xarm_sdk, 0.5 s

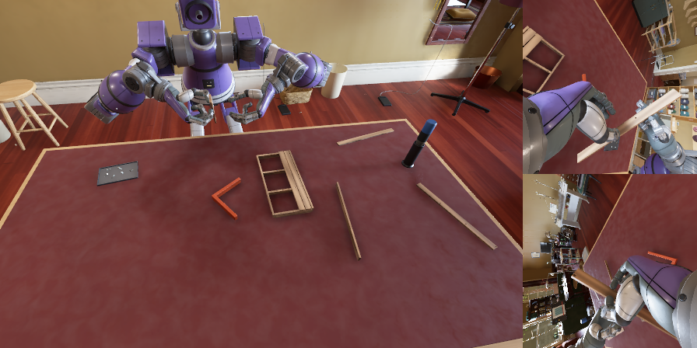R 570 6 367, 4 100 5, 71 1 -70, 7, tips 17 31 106, 18 63 107, 7 45 63, -10 43 56. L 527 64 328, -11 -99 -9, -71 1 71, 28, tips 15 -26 125, 24 -68 126, 6 -68 126, -10 -40 66. Base. Camera 1242 -1 789, -67 15 -73, 20 98 2
right.set_servo_cartesian([570.0, 6.4, 367.1, -86.3, -45.1, -4.7])
right.set_gripper_position(64)
right.move_thumb(17.1, 31.4, 106.3)
right.move_index(17.8, 62.5, 107.3)
right.move_middle(6.6, 44.7, 62.6)
right.move_ring(-10.0, 42.7, 55.8)
left.set_servo_cartesian([527.2, 64.0, 327.8, 97.0, -44.4, -11.1])
left.set_gripper_position(246)
left.move_thumb(15.0, -25.6, 124.6)
left.move_index(24.0, -68.5, 125.8)
left.move_middle(6.1, -68.2, 125.6)
left.move_ring(-9.9, -39.9, 65.6)
base.move(0.0, 0.0, 0.0)

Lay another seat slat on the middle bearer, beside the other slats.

right.set_servo_cartesian([570.1, 7.4, 367.1, -86.2, -45.2, -4.8])
right.set_gripper_position(0)
right.move_thumb(17.9, 41.9, 101.3)
right.move_index(19.8, 51.8, 102.0)
right.move_middle(6.6, 44.8, 62.5)
right.move_ring(-9.9, 42.7, 55.7)
left.set_servo_cartesian([527.2, 65.0, 327.7, 96.9, -44.5, -11.0])
left.set_gripper_position(244)
left.move_thumb(15.1, -25.5, 124.6)
left.move_index(23.9, -68.5, 125.8)
left.move_middle(6.0, -68.2, 125.5)
left.move_ring(-9.9, -40.5, 65.4)
base.move(-6.2, -19.4, -2.0)
